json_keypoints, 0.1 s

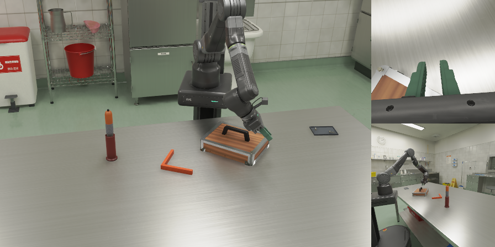R 553 313 108, -12 66 -74, 99 15 -2, 19. Base. Camera 2184 189 1005, -88 -12 -47, -14 99 1
{"arm": {"points": [566.7, 233.6, 196.9, 533.4, 309.8, 108.2, 572.2, 315.6, 107.3]}, "base": [0.0, 0.0, 0.000]}

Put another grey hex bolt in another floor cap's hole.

{"arm": {"points": [531.3, 271.2, 200.0, 501.6, 349.4, 112.3, 535.6, 353.9, 111.4]}, "base": [0.0, 0.1, 0.000]}
